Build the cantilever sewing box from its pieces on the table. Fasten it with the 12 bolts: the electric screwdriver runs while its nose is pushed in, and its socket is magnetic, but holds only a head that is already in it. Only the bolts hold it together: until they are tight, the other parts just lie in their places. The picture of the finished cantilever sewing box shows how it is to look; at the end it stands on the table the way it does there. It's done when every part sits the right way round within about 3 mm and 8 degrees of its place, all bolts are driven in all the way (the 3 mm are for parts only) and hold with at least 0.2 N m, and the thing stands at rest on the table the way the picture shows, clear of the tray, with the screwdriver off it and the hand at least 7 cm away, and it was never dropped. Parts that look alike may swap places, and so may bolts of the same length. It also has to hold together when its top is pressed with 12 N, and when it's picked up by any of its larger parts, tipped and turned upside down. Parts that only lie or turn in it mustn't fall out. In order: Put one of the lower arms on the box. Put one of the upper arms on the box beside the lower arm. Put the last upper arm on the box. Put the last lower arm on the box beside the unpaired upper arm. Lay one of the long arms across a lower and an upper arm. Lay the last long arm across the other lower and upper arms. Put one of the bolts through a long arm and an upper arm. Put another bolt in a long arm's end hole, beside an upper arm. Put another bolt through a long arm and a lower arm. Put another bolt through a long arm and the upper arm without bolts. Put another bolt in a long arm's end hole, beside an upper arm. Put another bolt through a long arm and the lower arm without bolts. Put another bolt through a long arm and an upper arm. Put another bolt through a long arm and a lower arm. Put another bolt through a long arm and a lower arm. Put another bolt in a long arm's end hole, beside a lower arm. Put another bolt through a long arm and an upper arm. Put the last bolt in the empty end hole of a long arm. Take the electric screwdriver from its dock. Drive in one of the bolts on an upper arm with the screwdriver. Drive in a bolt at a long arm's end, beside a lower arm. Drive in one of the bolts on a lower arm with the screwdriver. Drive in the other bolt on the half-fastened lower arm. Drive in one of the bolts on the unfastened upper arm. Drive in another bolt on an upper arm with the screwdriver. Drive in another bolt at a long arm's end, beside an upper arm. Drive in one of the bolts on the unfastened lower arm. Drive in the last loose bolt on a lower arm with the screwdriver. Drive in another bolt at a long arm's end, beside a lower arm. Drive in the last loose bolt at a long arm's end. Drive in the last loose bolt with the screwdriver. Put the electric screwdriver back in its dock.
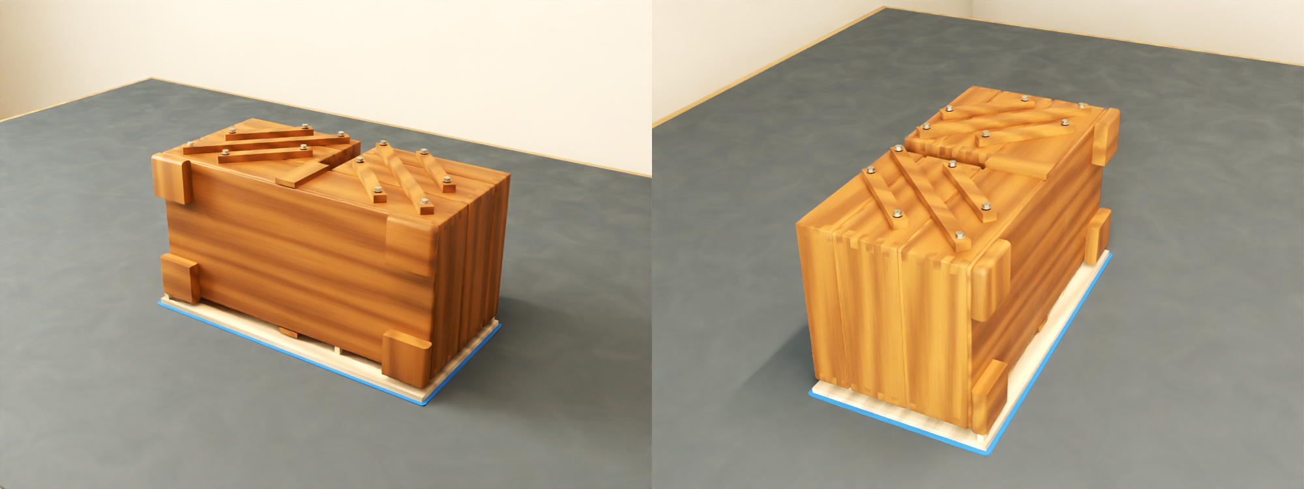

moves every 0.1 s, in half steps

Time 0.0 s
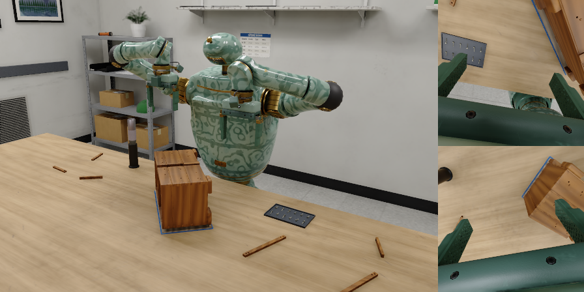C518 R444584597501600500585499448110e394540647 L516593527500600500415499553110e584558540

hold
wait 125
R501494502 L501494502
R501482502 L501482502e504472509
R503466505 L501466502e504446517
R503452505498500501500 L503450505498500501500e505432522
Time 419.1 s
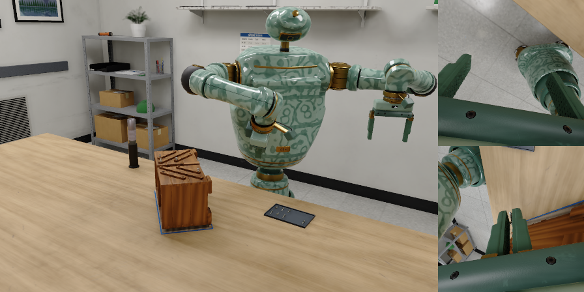C518 R528601520499585552468549419006e480548543 L639595544500600501402499518100e687556595

R417498484491536545500
R412512483489536547500
R407520484489534547500
R405522483487534546500
R405520483487536544500
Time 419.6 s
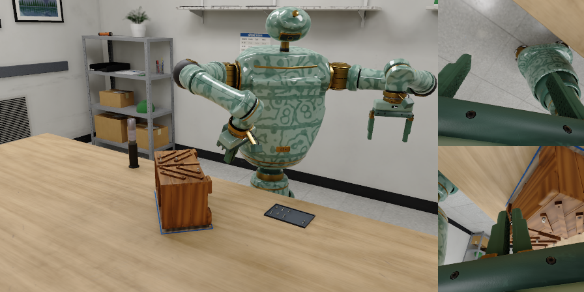C518 R505605516480586547429520433006e474544545 L639595544500600501402499518100e687556595

R408520482485536544500
R415522484488532542500
R427524487489526536500
R450526492492518523500
R478528497495508511500
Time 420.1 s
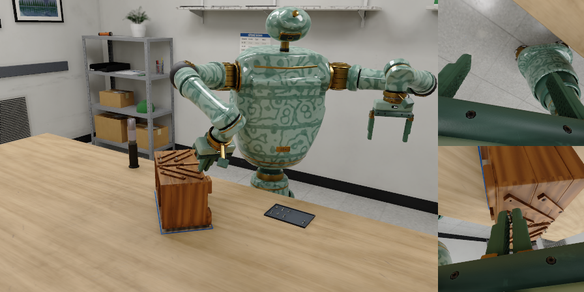C518 R487612512466582546413491452006e471545546 L639595544500600501402499518100e687556595

R496520499
R502508500
hold
hold
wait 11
R500502502
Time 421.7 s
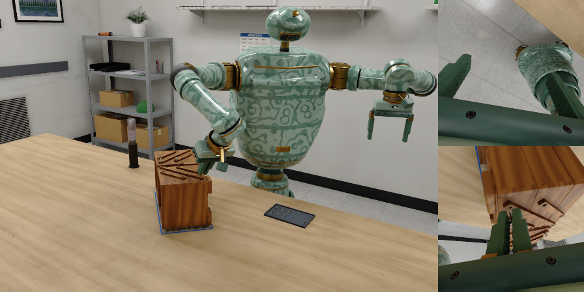C518 R487613512466582545413490452006e471547546 L639595544500600501402499518100e687556595

R498504501
R496506501
R496506501
R498506501
R500504500
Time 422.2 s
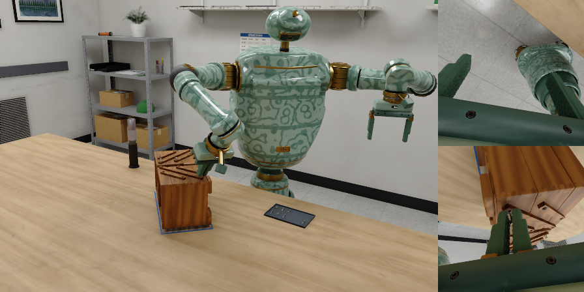C518 R486615512466582545413490452006e470548546 L639595544500600501402499518100e687556595

R500504500
R500506500
R500506502
hold
R500506502500500498500
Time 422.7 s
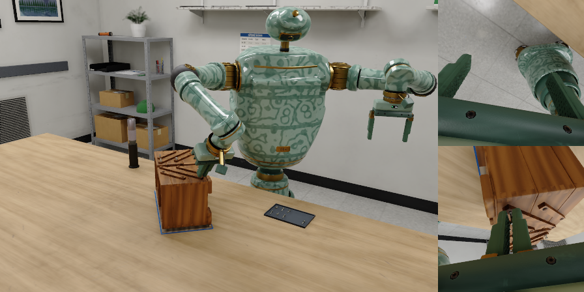C518 R487615512465582546413490452006e471548546 L639595544500600501402499518100e687556595

hold
hold
hold
R498502500
R498498500
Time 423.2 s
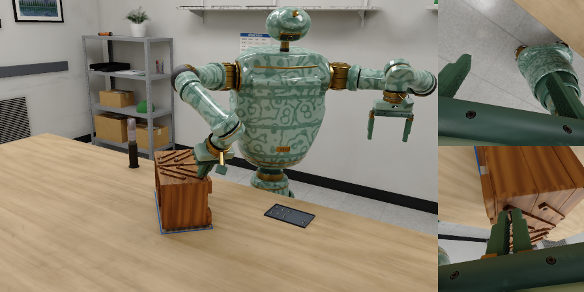C518 R487615512465582546413490452006e471548546 L639595544500600501402499518100e687556595

hold
R498498501
R498500501
R500502500
R500504500
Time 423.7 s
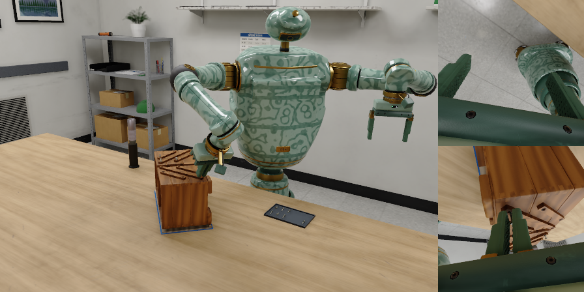C518 R486615512466582546413491452006e471548546 L639595544500600501402500518100e687556595

R500506500
hold
hold
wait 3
R500502500
R500498500
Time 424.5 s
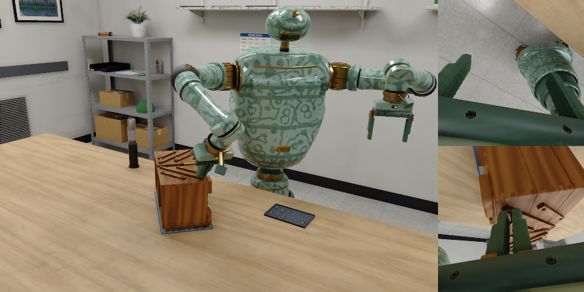C518 R486615512465582546413490452006e471548546 L639595544500600501402499518100e687556595

hold
R502498500
R501500502
R501502502
R500504502
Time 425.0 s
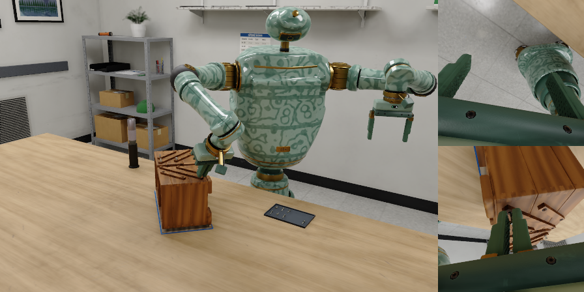C518 R486615512466582546413491452006e471548546 L639595544500600501402500518100e687556595

R500506500
hold
hold
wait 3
R500502502
R500498502e491506504
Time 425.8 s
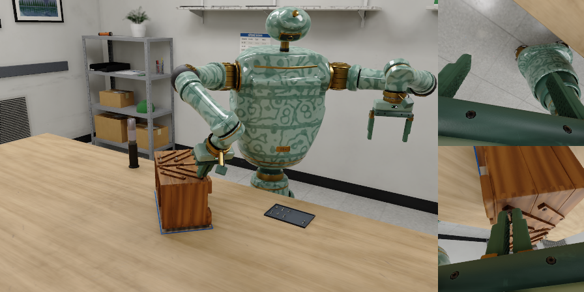C518 R486615512465582546413490452006e471548546 L639595544500600501402499518100e687556595

hold
R497498503
hold
R500500502
R500502502
R500504502
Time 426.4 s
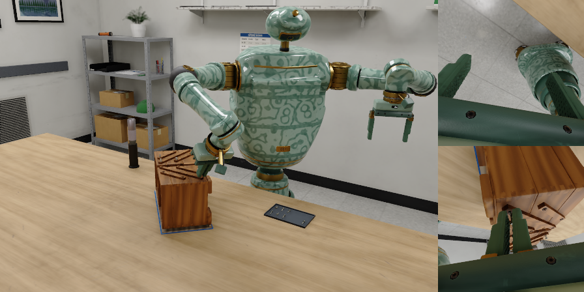C518 R486615512466582546413491452006e470549546 L639595544500600501402499518100e687555596

R500506502
hold
hold
hold
hold
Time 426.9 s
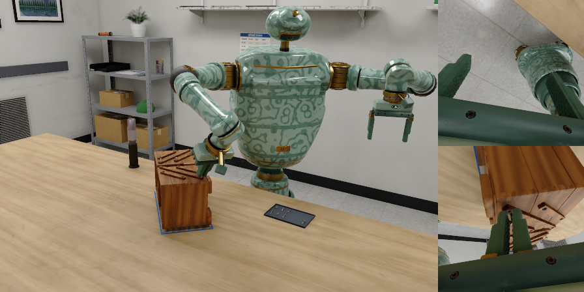C518 R486615512465582546413490452006e471549546 L639595544500600501402499518100e687556595

R498502501
R498498501
R498496500
R500496498
R502498499
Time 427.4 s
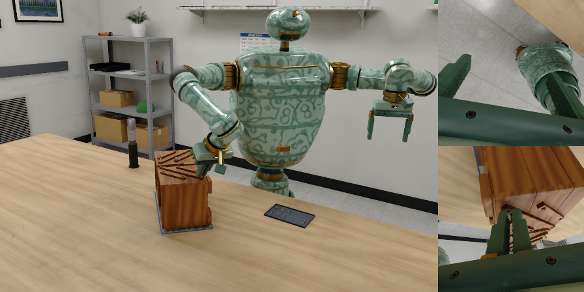C518 R486615512466582546413491452006e470549546 L639595544500600501402500518100e687556595

R502502500
R500504500
R500504500
R500504500
hold
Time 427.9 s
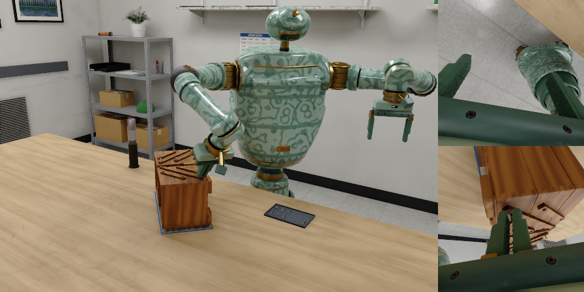C518 R486615512466582546413490452006e471549546 L639595544500600501402500518100e687555596

hold
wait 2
R500502500
R500496502
R500490502
R500484500
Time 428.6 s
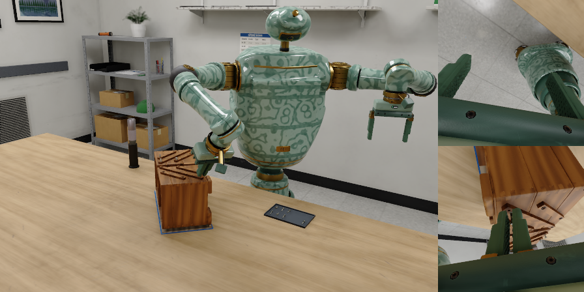C518 R486614512466582546413491452006e470548546 L639595544500600501402499518100e687556596

R500484500
hold
hold
hold
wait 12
R500504502
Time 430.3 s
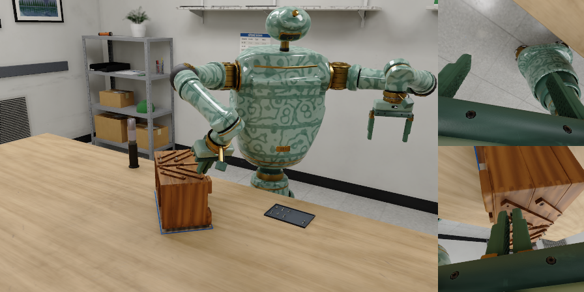C518 R486613512466582546413491452006e471547546 L639595544500600501402499518100e687555596

R501510502
R501512502
R500510500
R500506500
R500504502
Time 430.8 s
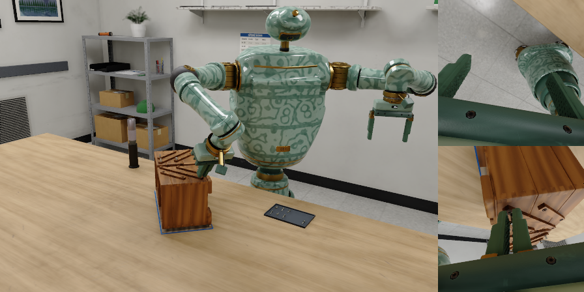C518 R487615512466582546413491452006e471549546 L639595544500600501402499518100e687556596

R500504502
R500506502
hold
hold
hold
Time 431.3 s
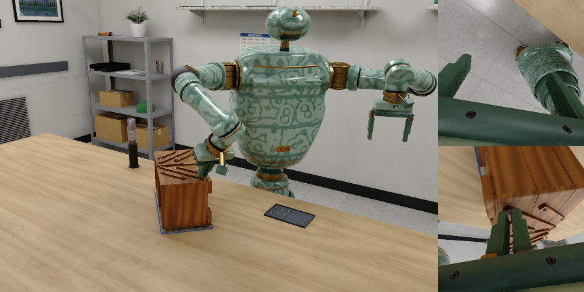C518 R487615512465582546413490452006e471549546 L639595544500600501402499518100e687556596

hold
hold
R498504501
R498498501
R498496501
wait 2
R500500502
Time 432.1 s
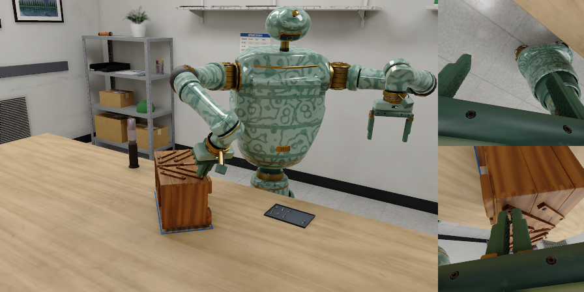C518 R486615512466582546413491452006e471548546 L639595544500600501402499518100e687555595

R500504502
R500504502
R500504502
hold
hold
hold
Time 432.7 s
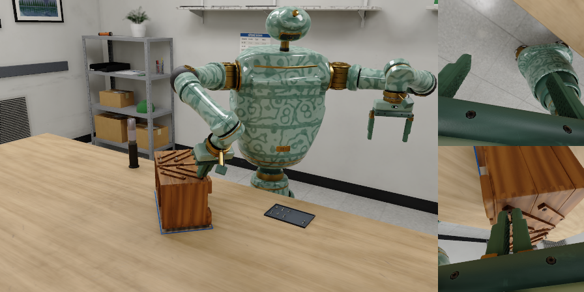C518 R486615512465582546413490452006e471549546 L639595544500600501402499518100e687556596

hold
hold
R500498502
R500496502
R501496502
hold
